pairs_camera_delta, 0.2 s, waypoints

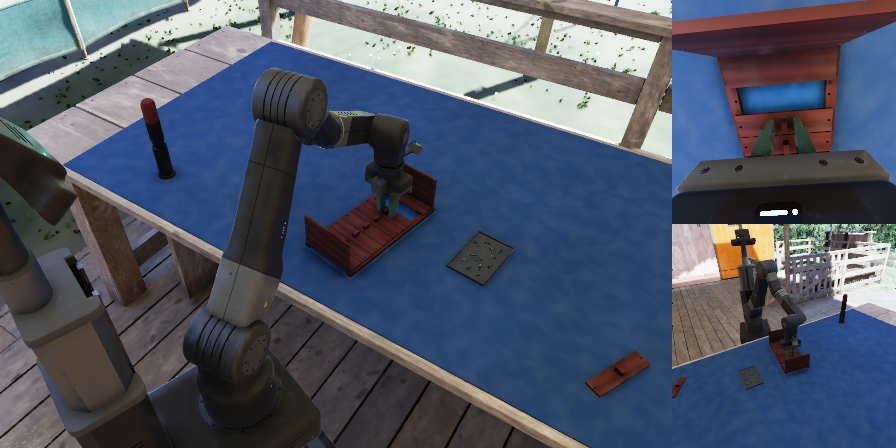R 127 -38 1399, 2 72 69, 71 47 -52, 26. Base. Camera 958, -2 -73 -68

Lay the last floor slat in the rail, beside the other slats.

position x=+8 y=-6 z=-19 rotation rx=-0.1 ry=-0.9 rz=-0.8 | base forward=+0 left=+0 turn_left=+0.0
